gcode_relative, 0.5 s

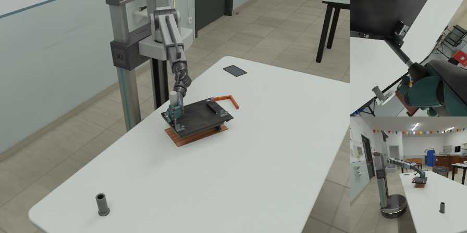R 479 -623 196, -33 -92 -20, 89 -23 -40, 0, tips 36 65 101, 19 31 74, 5 29 74, -8 26 68, -21 27 68. Base. Camera 1290 -1649 1103, -49 66 -57, 82 56 -4

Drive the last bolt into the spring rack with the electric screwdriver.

G91 G1 X0.1 Y0.0 Z-0.6
